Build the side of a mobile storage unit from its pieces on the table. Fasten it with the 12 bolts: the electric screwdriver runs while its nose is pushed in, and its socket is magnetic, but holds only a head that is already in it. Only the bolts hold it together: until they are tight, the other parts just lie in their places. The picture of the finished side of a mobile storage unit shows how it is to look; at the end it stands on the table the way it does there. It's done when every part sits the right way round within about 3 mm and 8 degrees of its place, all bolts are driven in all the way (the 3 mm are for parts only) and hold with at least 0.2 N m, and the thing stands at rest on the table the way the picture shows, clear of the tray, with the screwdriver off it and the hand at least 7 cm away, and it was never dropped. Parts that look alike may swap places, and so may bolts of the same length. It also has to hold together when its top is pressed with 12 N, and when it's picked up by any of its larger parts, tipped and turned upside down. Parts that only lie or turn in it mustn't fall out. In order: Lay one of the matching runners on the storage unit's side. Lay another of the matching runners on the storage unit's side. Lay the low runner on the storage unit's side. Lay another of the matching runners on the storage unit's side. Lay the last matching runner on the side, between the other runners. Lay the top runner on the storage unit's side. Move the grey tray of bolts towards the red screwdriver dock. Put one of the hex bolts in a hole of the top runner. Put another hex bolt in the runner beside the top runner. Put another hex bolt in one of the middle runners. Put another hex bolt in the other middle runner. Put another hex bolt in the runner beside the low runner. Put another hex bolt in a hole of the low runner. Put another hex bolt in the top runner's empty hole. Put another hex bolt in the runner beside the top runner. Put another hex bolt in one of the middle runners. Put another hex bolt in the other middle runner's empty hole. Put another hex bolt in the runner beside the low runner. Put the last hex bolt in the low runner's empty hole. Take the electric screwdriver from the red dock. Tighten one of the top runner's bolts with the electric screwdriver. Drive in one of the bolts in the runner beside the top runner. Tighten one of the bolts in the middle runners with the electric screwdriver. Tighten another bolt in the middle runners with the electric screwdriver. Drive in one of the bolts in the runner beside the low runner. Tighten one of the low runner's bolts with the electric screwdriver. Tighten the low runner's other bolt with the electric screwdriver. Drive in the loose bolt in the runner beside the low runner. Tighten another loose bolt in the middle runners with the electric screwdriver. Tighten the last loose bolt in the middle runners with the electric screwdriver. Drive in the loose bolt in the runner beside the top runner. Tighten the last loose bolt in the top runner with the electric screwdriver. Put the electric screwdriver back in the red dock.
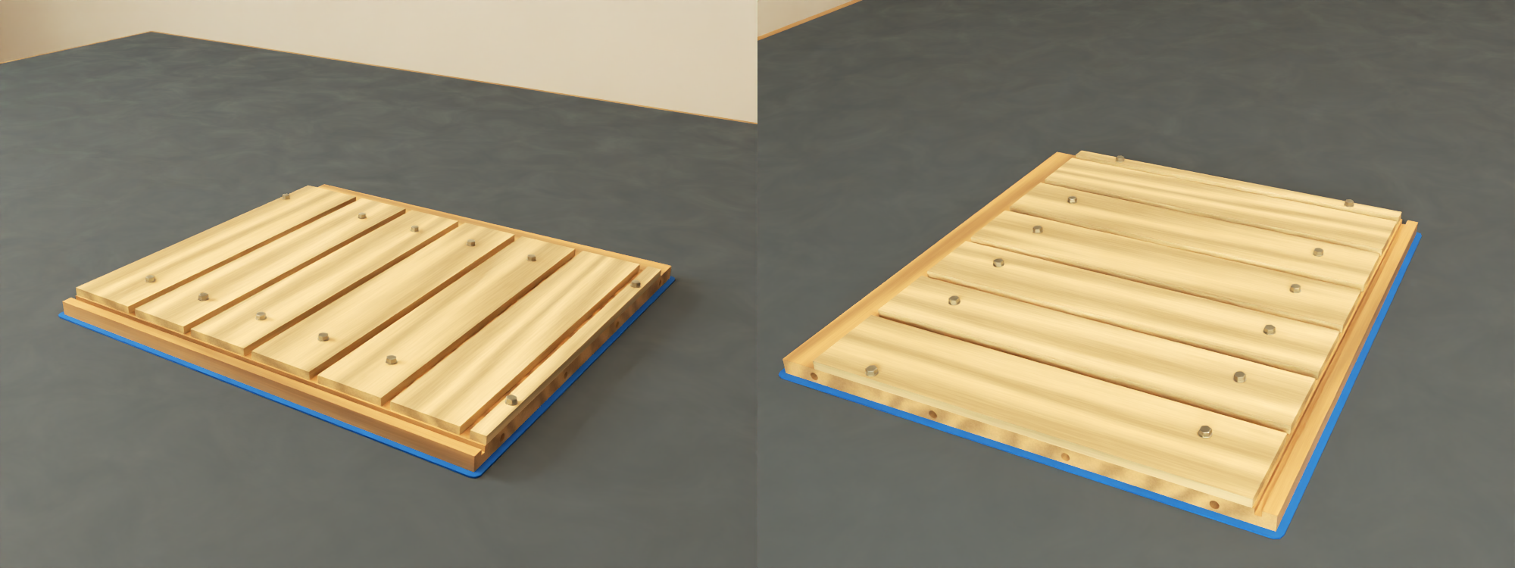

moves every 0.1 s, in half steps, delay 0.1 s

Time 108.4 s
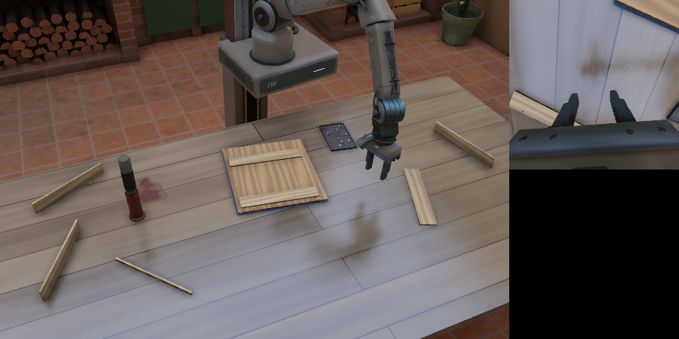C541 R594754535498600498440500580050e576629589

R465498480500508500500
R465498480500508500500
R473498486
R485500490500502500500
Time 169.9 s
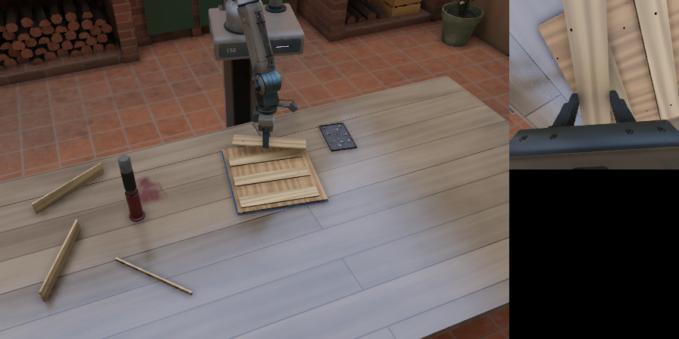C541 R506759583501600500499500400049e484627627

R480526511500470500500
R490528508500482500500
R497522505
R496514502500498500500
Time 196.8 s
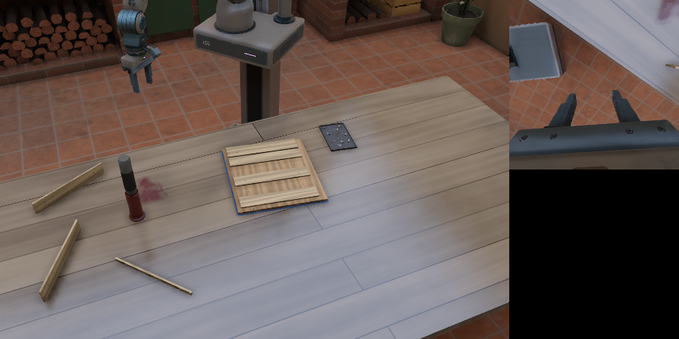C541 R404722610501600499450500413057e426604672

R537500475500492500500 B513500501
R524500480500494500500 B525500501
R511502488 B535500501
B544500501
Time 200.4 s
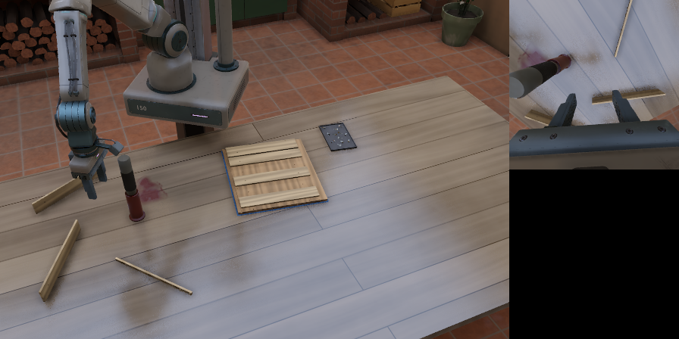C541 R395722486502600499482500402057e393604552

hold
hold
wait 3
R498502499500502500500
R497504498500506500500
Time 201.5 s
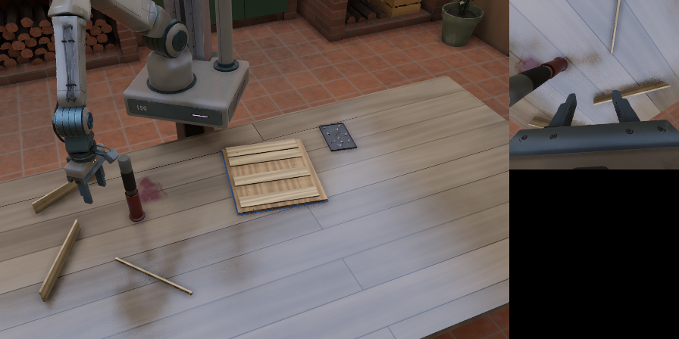C541 R391727483501600499462500407057e393608548

R460538470500556500470
R462540471500556500500
R465542473500558500490
R464544475499558502500
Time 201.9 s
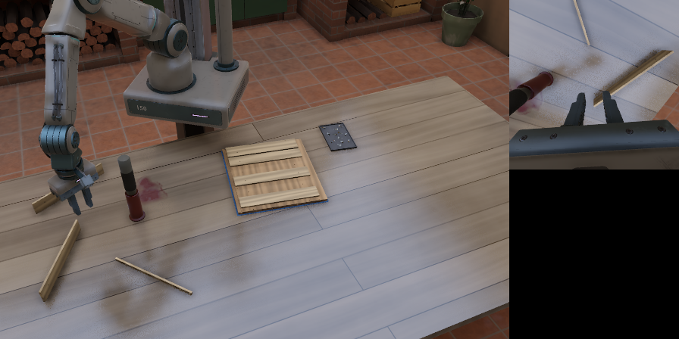C541 R383735477501600499427500432017e392616541

R462544474499558502500
R461540473500558500500
R462538471500556500500
R462540471500556500500
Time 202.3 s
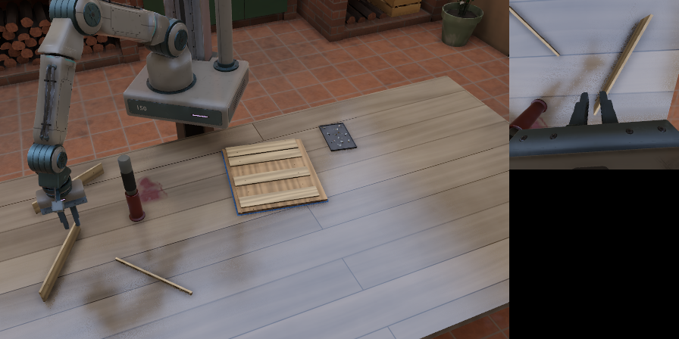C541 R374745471500600499405500470017e391626534

R462540474499554502500
R467538477499548502500
R474534482500538500500
R484526489500524500500
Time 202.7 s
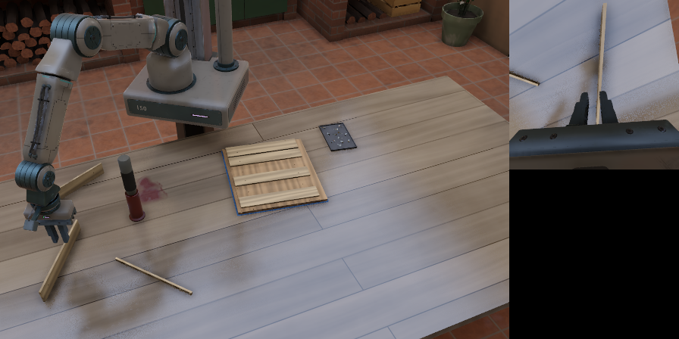C541 R367753467500600499400500506017e391636528

R493518495499512502500
hold
R500502500
hold
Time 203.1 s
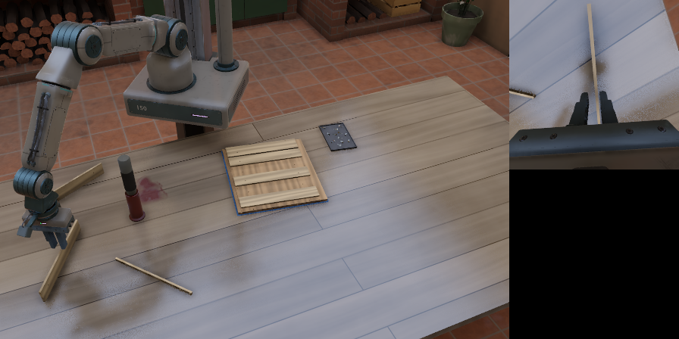C541 R366755466499600499401499511017e391638527

R500500500
hold
hold
hold
hold
R500500500
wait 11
R500502500
R499510502
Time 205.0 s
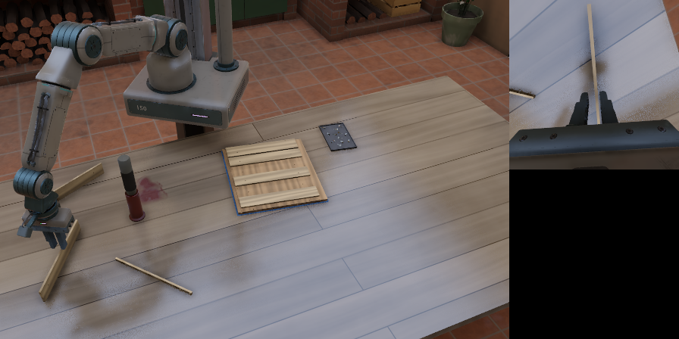C541 R366756466499600499401499511017e391638527

R497520500
R496534499
R496542499
R498544503
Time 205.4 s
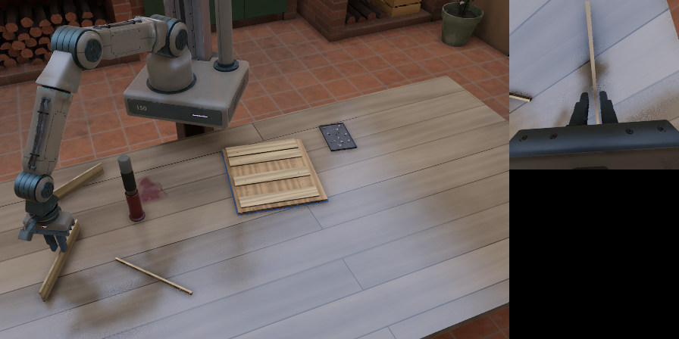C541 R366761466499600499401499511017e390644526

R500538503500500497500
R499532502499500492500
R499524502499502484500
R494512501498502474500
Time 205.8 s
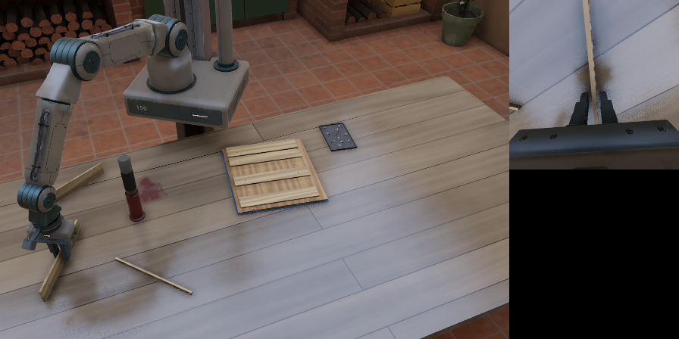C541 R365769466504600498401504511017e386650526

R493504500497500469500
R492500501495500472500
R494500501495500479500
hold
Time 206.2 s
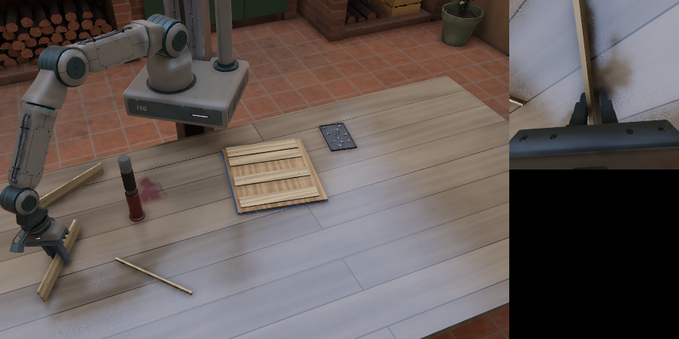C541 R364770467523597496403524511017e375657531

R498502499502500504507
R497504500503500517500
R497504500503500527507
R494502501503500531500
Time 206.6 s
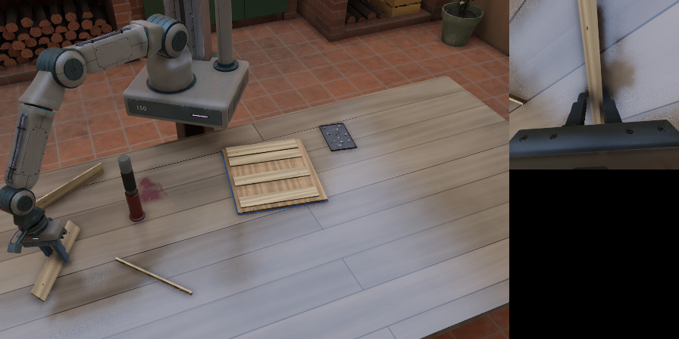C541 R363771467518598497402518511031e379654528

R493502500502500528505
R494502501502500518500
R494500501501500508504
hold
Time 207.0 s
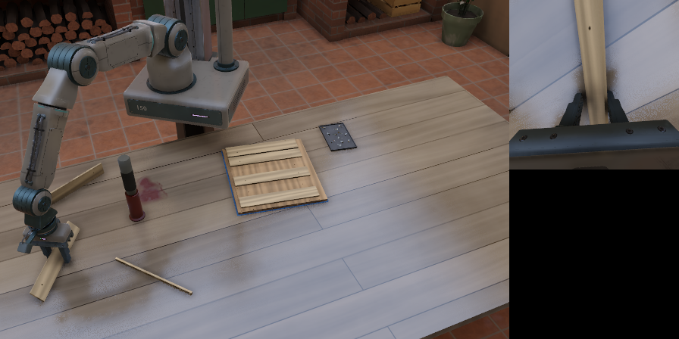C541 R362771467501600498401501511040e386651525

R496500499499500502505
R497502498
R498500499500500500507
R500500500
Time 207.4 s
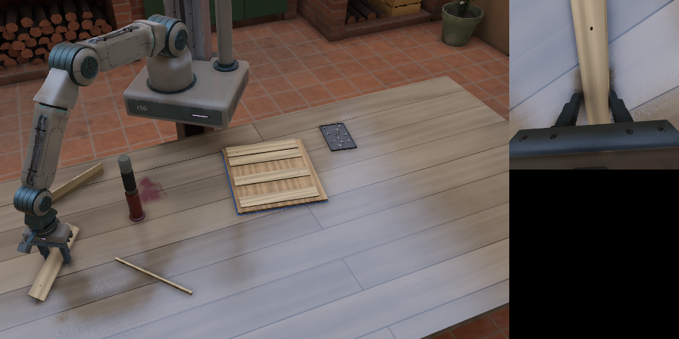C541 R361771466500600498401500512052e386651525

hold
hold
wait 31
R499500502
hold
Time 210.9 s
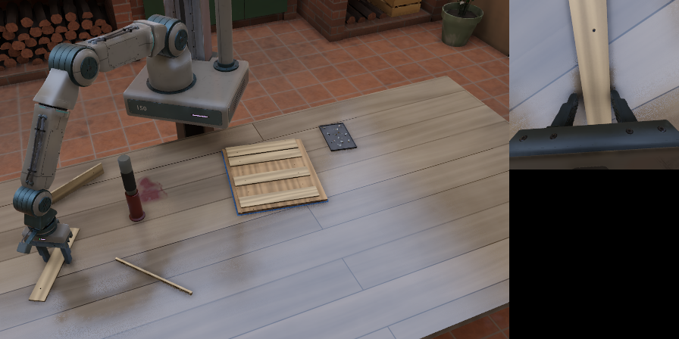C541 R361771467500600498401500512052e386651525

R498498503
R497498505500498500500
R495500504
R496500502
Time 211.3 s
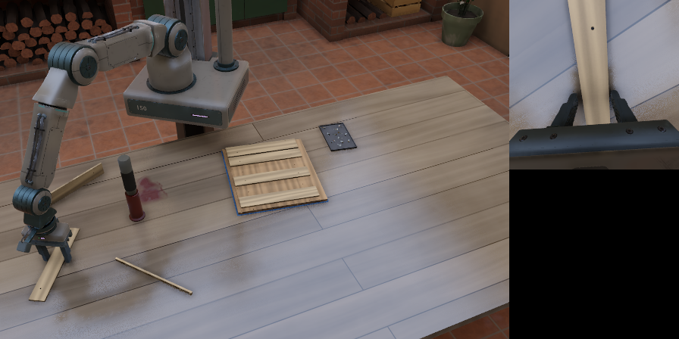C541 R360771467500600498401500511052e386651526

hold
R499498502500500500481
hold
hold
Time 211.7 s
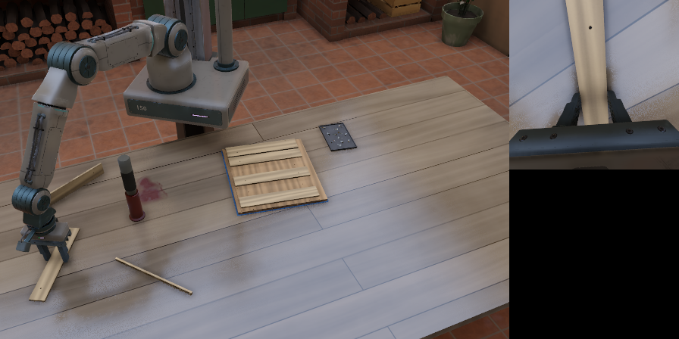C541 R360771468500600498401500511042e386651526

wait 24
R500498500
R498496499
R501488498
R507476497500498500500
R523468494500494500500
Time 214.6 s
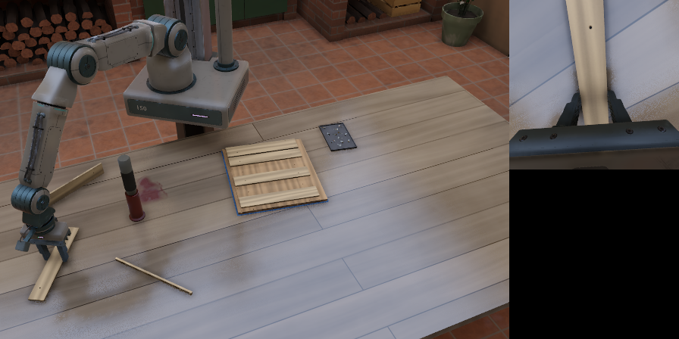C541 R360769467500600498401500510042e386649526

R545462492500488500500
R565460487502484501500
R583460482502480501500
R591462481500476500500
